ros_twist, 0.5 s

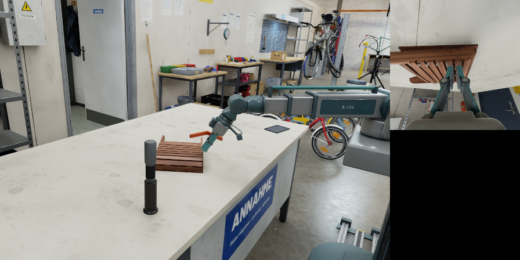R 659 401 92, 44 26 -86, -53 85 -2, 6. Base. Camera 84 1383 540, 51 -80 -31, -83 -55 4

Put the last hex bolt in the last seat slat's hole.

twist: {linear: {x: 0.000, y: 0.002, z: -0.015}, angular: {x: 0.00, y: 0.00, z: 0.00}}
gripper: {position: 0.006}
cmd_vel: {linear: {x: 0.000, y: 0.000}, angular: {z: 0.000}}
